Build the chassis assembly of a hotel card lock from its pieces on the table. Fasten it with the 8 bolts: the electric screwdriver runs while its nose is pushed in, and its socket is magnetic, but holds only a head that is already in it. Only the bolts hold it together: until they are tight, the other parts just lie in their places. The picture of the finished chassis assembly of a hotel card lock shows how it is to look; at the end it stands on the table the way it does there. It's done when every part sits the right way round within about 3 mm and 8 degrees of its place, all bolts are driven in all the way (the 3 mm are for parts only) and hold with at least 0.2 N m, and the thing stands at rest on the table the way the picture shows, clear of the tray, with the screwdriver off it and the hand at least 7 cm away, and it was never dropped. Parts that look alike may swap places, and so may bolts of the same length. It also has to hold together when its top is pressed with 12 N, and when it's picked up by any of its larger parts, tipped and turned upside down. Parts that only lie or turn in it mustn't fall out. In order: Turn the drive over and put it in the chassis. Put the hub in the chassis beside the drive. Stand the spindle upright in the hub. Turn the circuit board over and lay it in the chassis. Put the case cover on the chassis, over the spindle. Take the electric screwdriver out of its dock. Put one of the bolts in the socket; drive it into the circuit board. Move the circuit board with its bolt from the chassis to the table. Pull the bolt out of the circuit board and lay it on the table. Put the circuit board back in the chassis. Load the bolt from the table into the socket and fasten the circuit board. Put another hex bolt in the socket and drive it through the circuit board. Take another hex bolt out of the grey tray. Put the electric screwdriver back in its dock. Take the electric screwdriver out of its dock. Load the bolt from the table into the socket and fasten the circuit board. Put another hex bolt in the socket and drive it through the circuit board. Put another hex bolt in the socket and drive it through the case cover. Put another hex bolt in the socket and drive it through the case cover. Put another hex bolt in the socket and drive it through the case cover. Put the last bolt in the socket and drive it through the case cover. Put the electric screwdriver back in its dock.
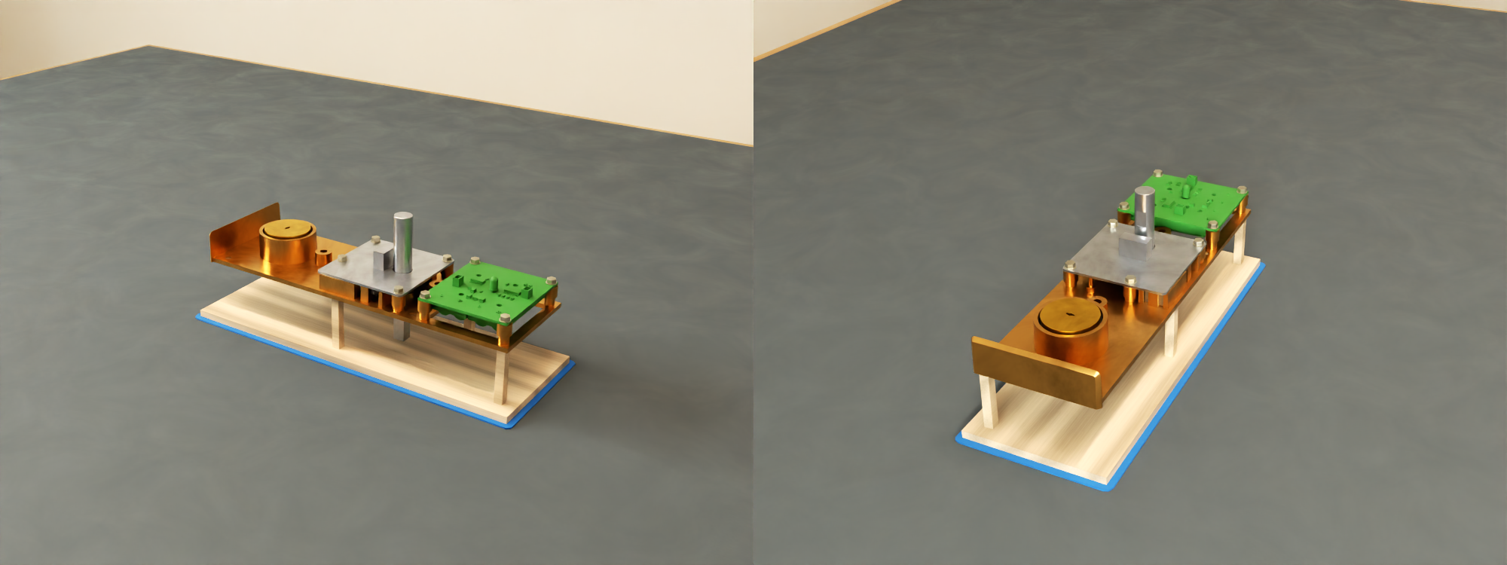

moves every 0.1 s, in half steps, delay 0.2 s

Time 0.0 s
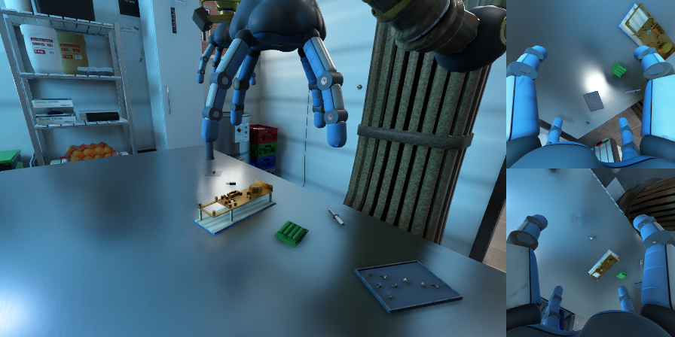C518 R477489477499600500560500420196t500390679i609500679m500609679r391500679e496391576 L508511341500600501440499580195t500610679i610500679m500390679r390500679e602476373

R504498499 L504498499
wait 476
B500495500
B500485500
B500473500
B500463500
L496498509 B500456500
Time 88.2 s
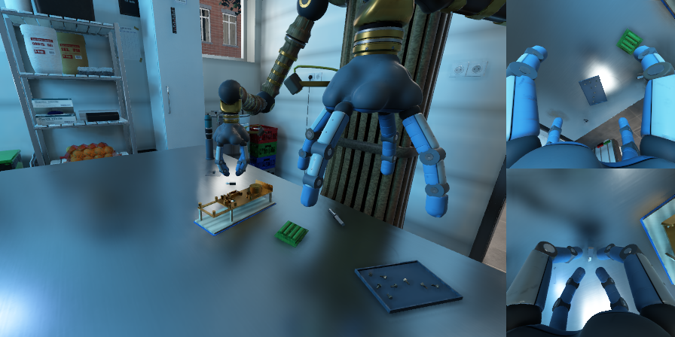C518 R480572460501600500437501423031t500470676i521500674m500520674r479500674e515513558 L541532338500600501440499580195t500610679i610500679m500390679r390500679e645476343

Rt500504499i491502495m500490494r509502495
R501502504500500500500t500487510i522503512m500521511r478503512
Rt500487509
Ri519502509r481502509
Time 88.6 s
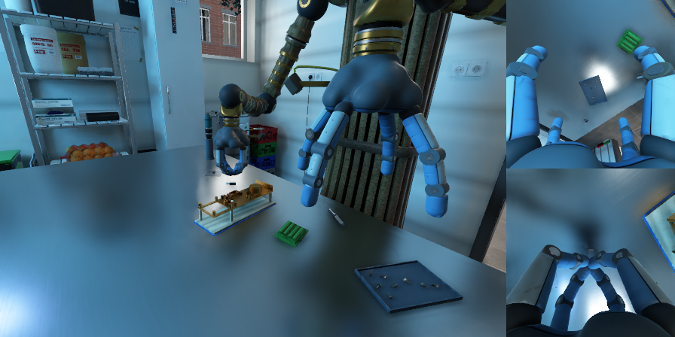C518 R480574460500600501435500424007t500483670i509497668m500510669r491497668e516513558 L541532338500600501440499580195t500610679i610500679m500390679r390500679e645476343

hold
hold
hold
hold
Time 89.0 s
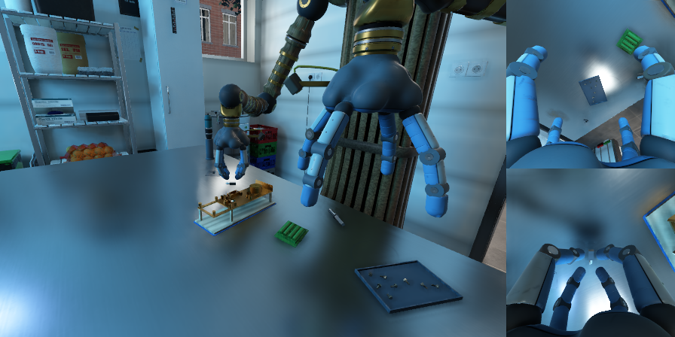C518 R480574460500600501435501424039t500471679i529500679m500529679r471500679e516513558 L541532338500600501440499580195t500610679i610500679m500390679r390500679e645476343

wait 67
R503500504498500500500
R508506511494500499500
R516510517488500500500
R521516522484500499500
R521518522484500499500
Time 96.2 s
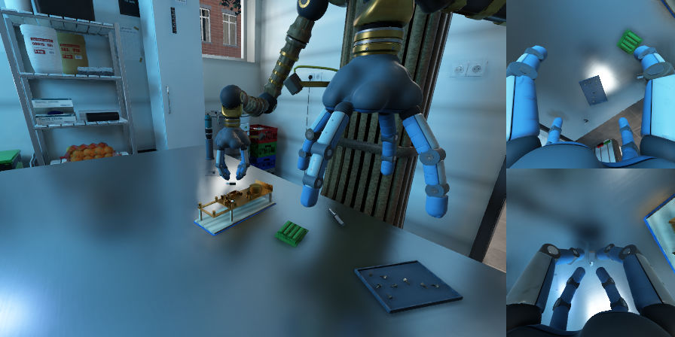C518 R482575461500600496435497424040t500471679i529500679m500530679r471500679e518513563 L541532338500600501440499580195t500610679i610500679m500390679r390500679e645476343

R516516517487500498500e504484542
R510512508e489484525
R503510506498500498500e480486512
R500506500502500500500
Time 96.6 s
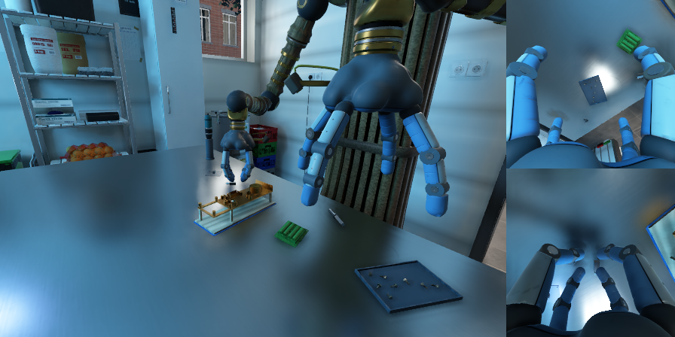C518 R485579465500599487435491425040t500471679i529500679m500530679r471500679e520510573 L541532338500600501440499580195t500610679i610500679m500390679r390500679e645475343

R502502498510500500500
R503500493518500500500
R502500487527500501500m500502501
R501500484535500501500
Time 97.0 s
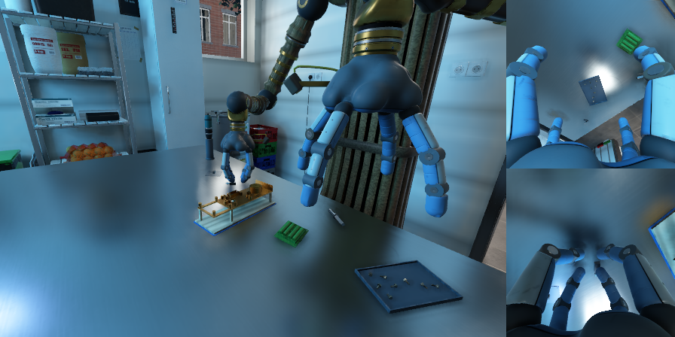C518 R485579464500600494435495425038t500471679i529500679m500528678r471500679e516510569 L541532338500600501440499580195t500610679i610500679m500390679r390500679e645475343

R503500483535500501500m501504502
R505500485533500502500m501506503
R504502487533500502500m502507504
R504504487533500502500m503508504
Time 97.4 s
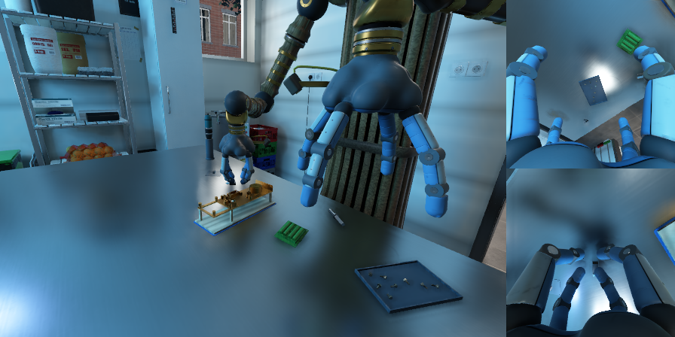C518 R485578461499598518434513426035t500471679i529500679m498525676r471500679e511513551 L541532338500600501440499580195t500610679i610500679m500390679r390500679e645475343

R504506487527500501500m503509504
R504504487518500500500m504510505e474490448
R502496491510500500500m504510505e468484470
R501484494m501502501e464480485
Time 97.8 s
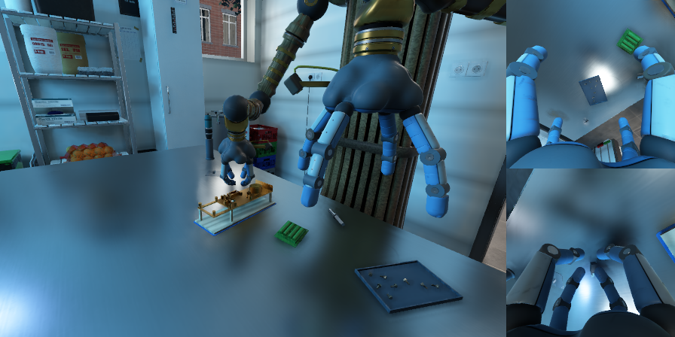C518 R485579458499593537434527430041t500471679i529500679m500531679r471500679e505511536 L541532338500600501440499580195t500610679i610500679m500390679r390500679e645475343

R502480498e468480494
R502480500m499497498e473482497
R500486502m498497498
hold
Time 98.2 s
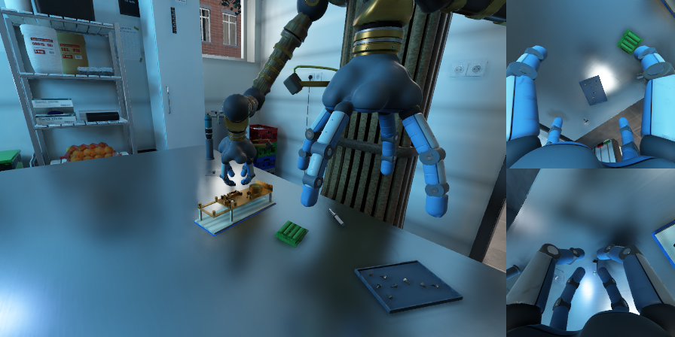C518 R485575457498592538434528430043t500471679i529500679m501533680r471500679e499508535 L541532338500600501440499580195t500610679i610500679m500390679r390500679e645475343

hold
R500500502m500499500
hold
hold
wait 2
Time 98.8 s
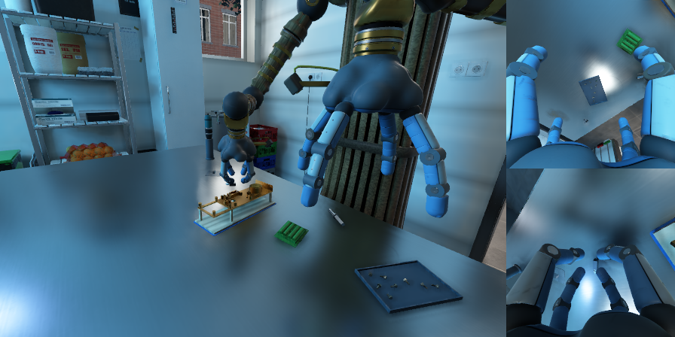C518 R485575457499592538434528430040t500471679i529500679m500530679r471500679e498507535 L541532338500600501440499580195t500610679i610500679m500390679r390500679e645475343

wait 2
R498496502494500501500e489492508
R494494503488500500500e484488523
R489490508480500500500e483486546
R487488509471502498500e482482567
R484486511465502497500e483476581
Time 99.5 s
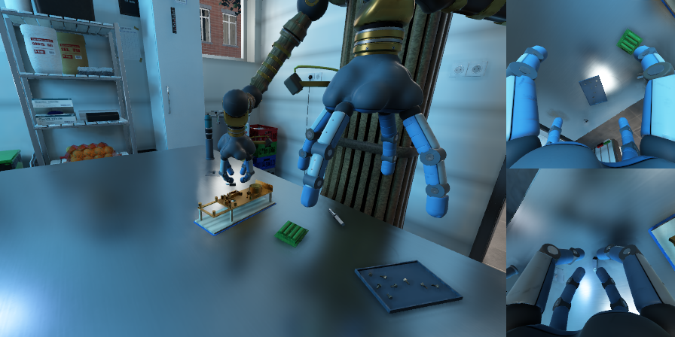C518 R484574457498595530434521428040t500471679i529500679m500530679r471500679e496505541 L541532338500600501440499580195t500610679i610500679m500390679r390500679e645475343

R486490511465502497500
R487496509471502498500
R493502505479502498500
R496508503487502498500
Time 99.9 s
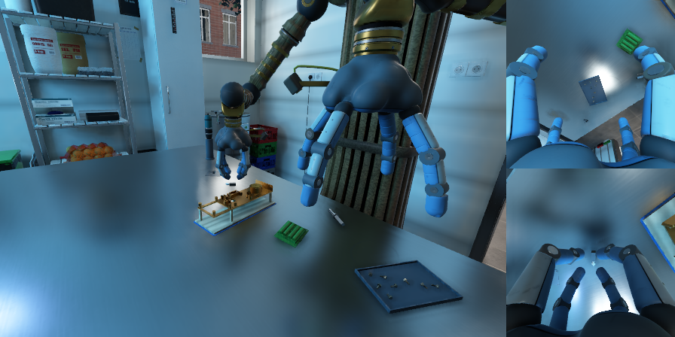C518 R481572458500600506434504425040t500471679i529500679m500530679r471500679e497503557 L541532338500600501440499580195t500610679i610500679m500390679r390500679e645475343

R498510502
hold
hold
hold
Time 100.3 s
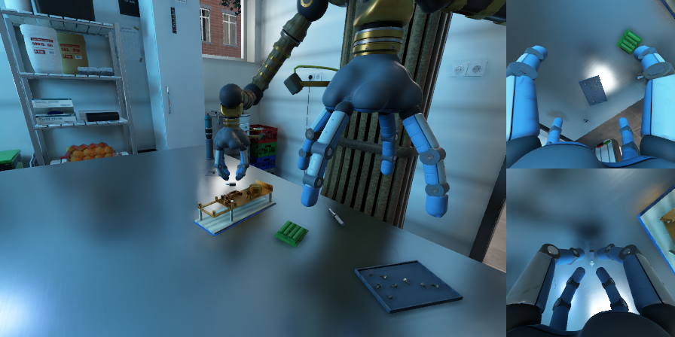C518 R480574458500600501433501426040t500471679i529500679m500530679r471500679e499503561 L541532338500600501440499580195t500610679i610500679m500390679r390500679e645475343

hold
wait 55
R505504507494500501500
R513508514490500500500
R518512521485500499500
